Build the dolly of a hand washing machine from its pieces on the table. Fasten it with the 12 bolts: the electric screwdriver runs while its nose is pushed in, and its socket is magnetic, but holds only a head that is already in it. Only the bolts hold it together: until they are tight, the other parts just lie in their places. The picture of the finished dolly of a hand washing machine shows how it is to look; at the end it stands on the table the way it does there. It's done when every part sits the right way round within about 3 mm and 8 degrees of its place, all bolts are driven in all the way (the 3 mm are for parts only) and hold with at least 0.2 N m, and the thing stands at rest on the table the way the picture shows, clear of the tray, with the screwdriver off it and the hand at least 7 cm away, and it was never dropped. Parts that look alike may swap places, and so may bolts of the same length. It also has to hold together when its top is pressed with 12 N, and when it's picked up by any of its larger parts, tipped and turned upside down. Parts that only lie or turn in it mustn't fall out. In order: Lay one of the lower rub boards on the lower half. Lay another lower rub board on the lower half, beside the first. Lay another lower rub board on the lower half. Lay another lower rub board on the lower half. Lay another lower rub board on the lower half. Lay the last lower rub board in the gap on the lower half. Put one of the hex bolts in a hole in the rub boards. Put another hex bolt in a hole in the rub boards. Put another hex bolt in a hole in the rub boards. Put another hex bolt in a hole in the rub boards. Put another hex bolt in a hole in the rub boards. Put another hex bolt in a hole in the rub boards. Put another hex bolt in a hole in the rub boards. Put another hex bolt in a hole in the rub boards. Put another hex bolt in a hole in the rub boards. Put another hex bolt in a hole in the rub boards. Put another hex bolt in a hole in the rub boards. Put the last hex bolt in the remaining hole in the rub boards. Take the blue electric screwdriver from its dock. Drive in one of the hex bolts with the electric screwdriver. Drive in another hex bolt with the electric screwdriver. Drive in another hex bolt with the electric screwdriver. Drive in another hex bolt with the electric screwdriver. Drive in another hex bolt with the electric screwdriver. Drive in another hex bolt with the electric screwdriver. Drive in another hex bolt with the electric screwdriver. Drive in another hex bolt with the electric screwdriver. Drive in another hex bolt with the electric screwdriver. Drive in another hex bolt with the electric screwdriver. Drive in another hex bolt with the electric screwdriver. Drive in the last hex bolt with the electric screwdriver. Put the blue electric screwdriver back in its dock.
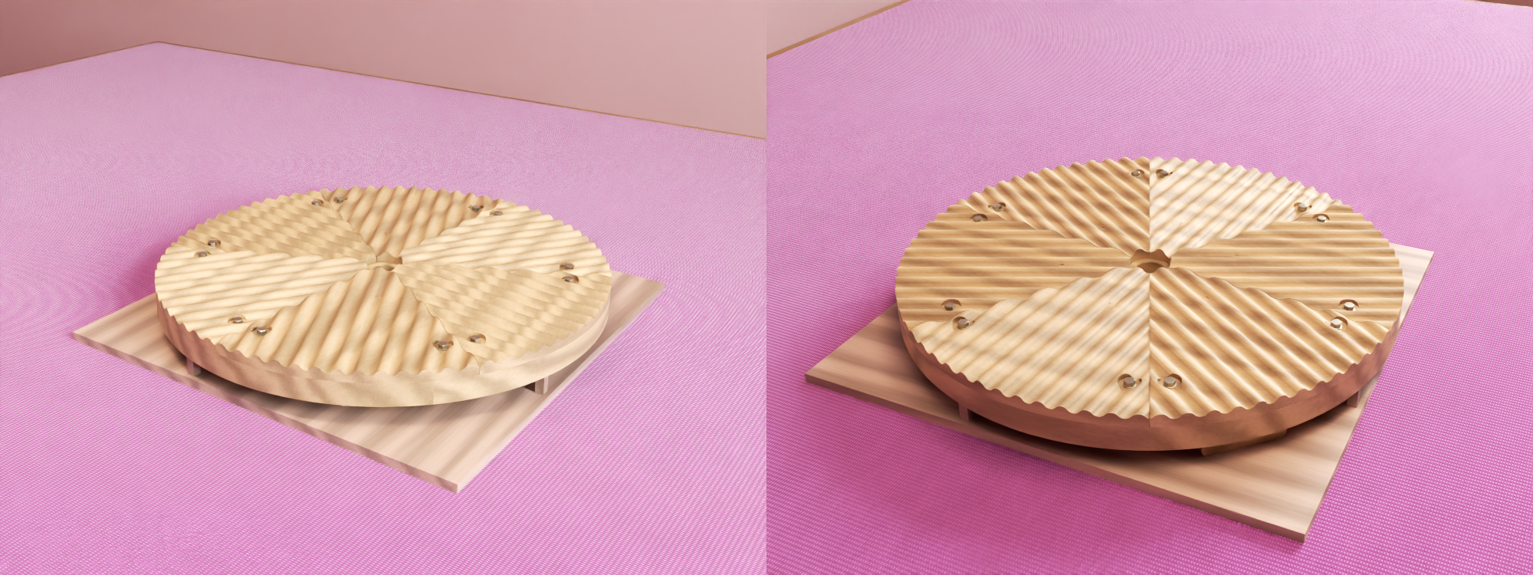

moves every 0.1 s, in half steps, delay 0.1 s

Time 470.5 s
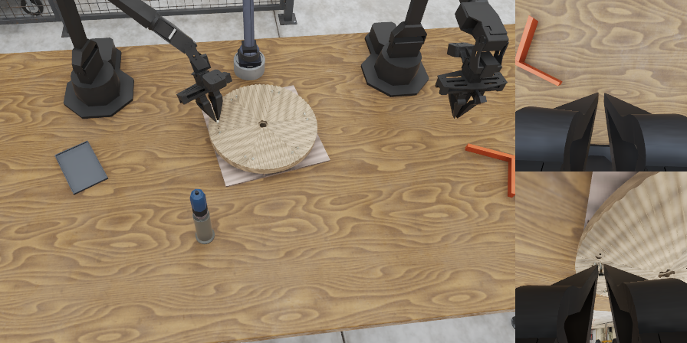C557 R475733438529586458586495550006 L626702421496599484401495490006

R503514497
R503510497
R503506497
R503504497498500498500
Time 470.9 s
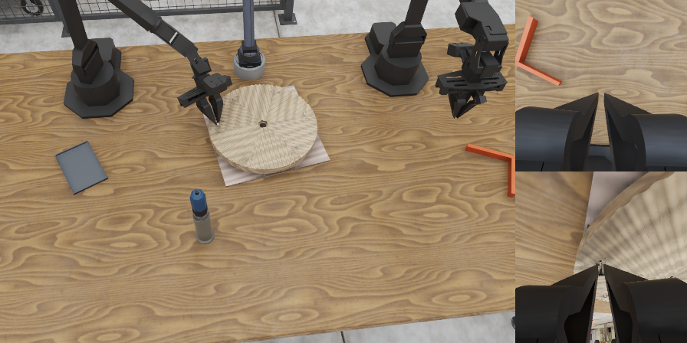C557 R476736438529586458586496551006 L626702421496599484401495490006

R501504496
R503500497498500500500
R505496495496498499500
R508494493
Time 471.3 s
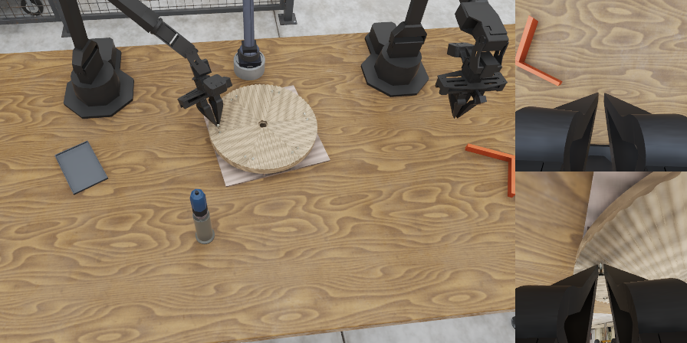C557 R475737437529586458586496551006 L626702421496599484401495490006

R510492492496498499500
hold
R509492494496498499500
R507494495
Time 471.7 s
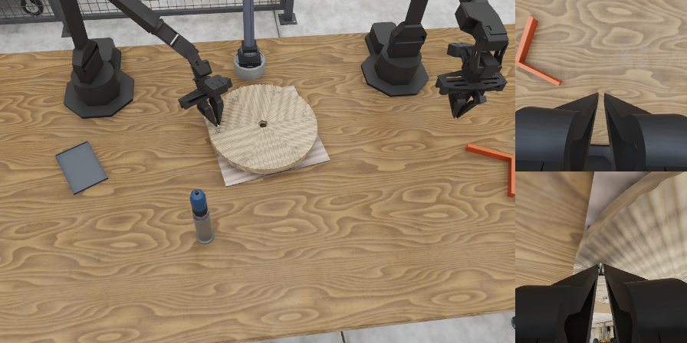C557 R476737437529586457586497552006 L626702421496599484401495490006

R505496497498500500500
R502498500
R502500500
R502498502500500498500
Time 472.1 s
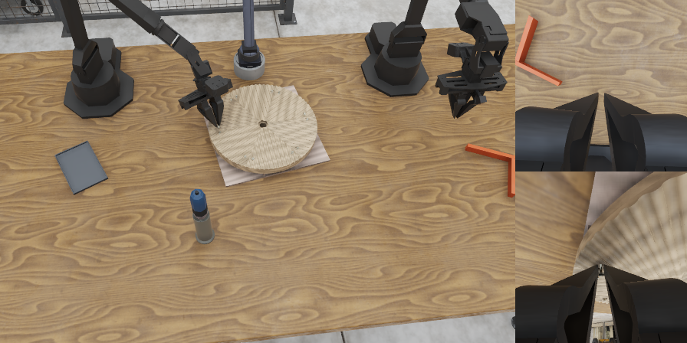C557 R476738437528585456586498552006 L626702421496599484401495490006

R502500502
hold
hold
hold
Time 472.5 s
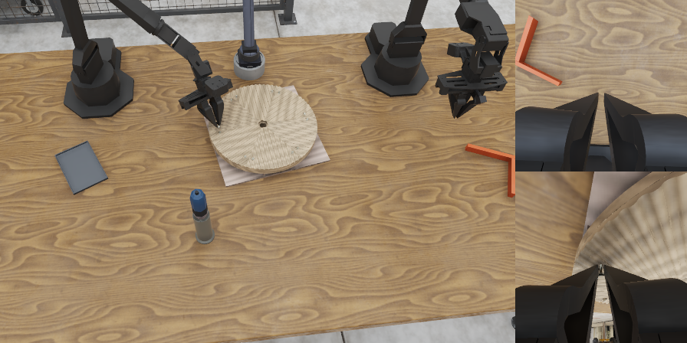C557 R476738437529585456586498552006 L626702421496599484401495490006

hold
hold
hold
hold
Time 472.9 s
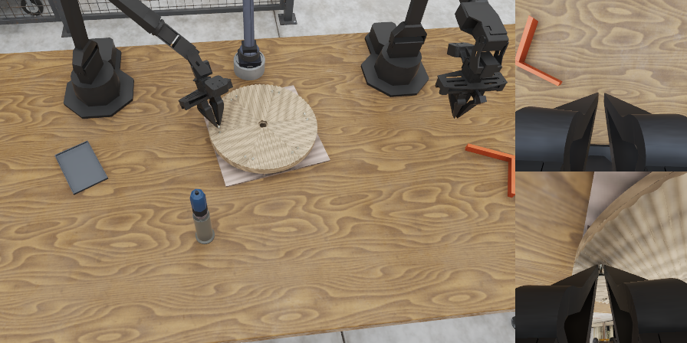C557 R476738437529585456586498552006 L626702421496599484401495490006

hold
hold
hold
hold
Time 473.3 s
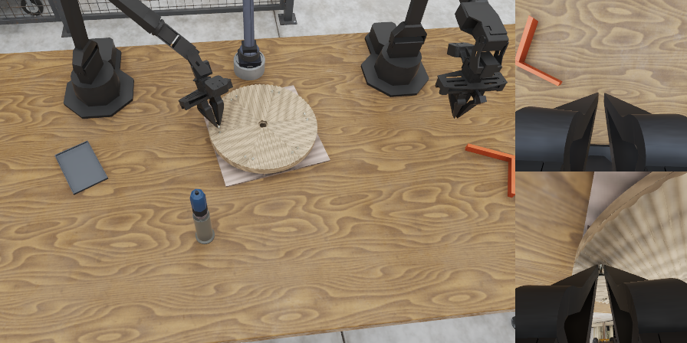C557 R476738437529585456586498552006 L626702421496599484401495490006

hold
hold
hold
hold
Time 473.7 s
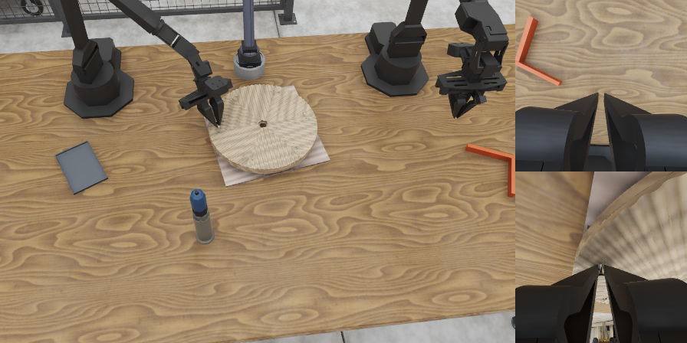C557 R476738437529585456586498552006 L626702421496599484401495490006

hold
hold
hold
hold
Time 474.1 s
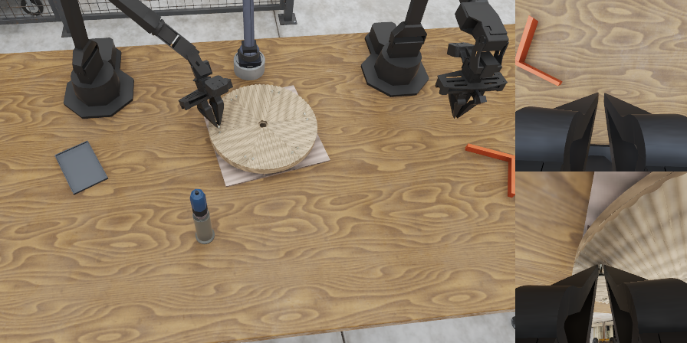C557 R476738437529585456586498552006 L626702421496599484401495490006

hold
hold
hold
hold
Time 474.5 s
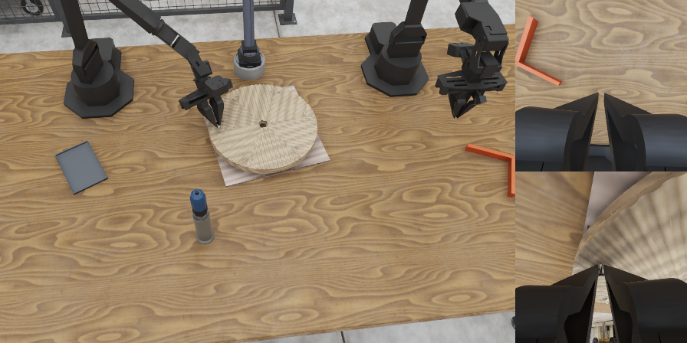C557 R476738437529585456586498552006 L626702421496599484401495490006

hold
hold
hold
hold
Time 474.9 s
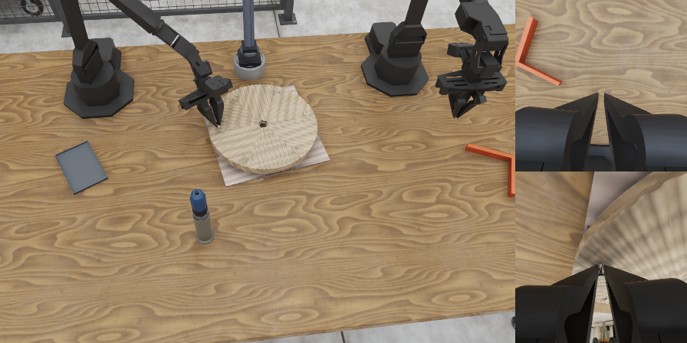C557 R476738437529585456586498552006 L626702421496599484401495490006

hold
hold
hold
hold
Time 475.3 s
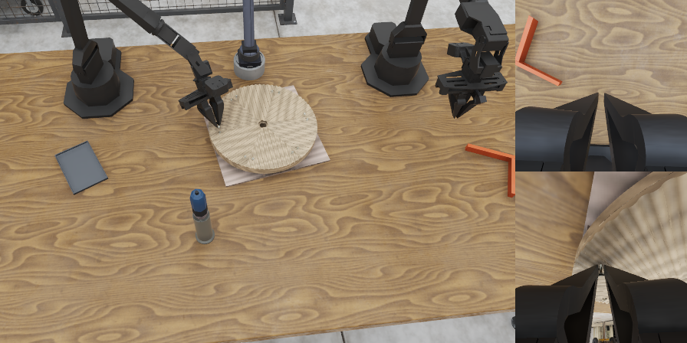C557 R476738437529585456586498552006 L626702421496599484401495490006

hold
hold
hold
hold
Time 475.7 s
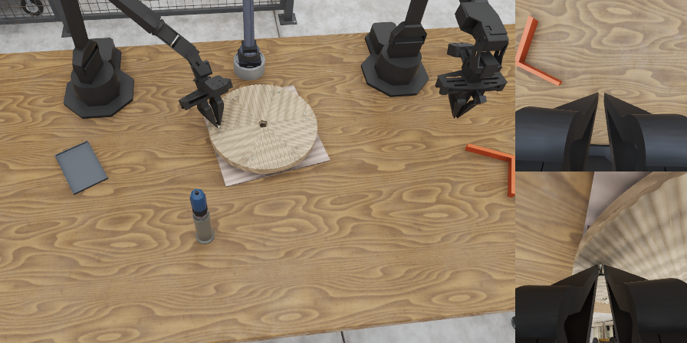C557 R476738437529585456586498552006 L626702421496599484401495490006

hold
hold
hold
hold
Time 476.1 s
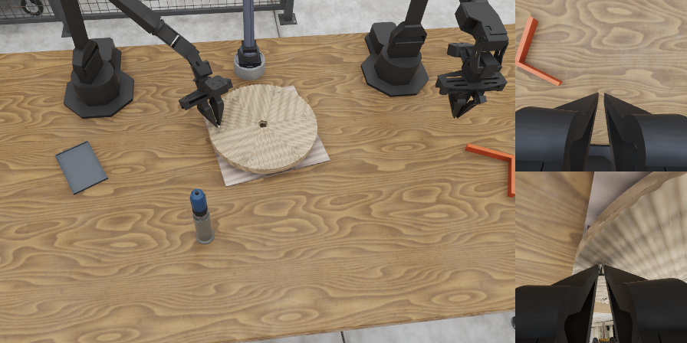C557 R476738437529585456585498552006 L626702421496599484401495490006

hold
hold
hold
hold
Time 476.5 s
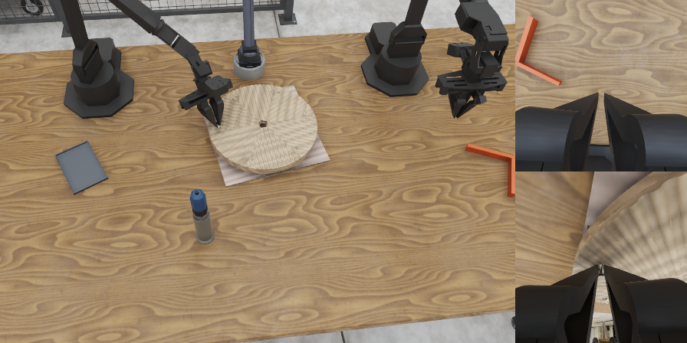C557 R476738437529585456585498552006 L626702421496599484401495490006

hold
hold
hold
hold
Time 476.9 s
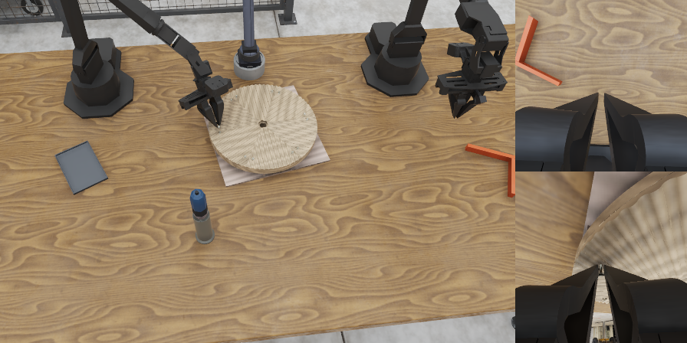C557 R476738437529585456585498552006 L626702421496599484401495490006

R500498502500500498515
R500498502500500498504
hold
R500498502500500500500
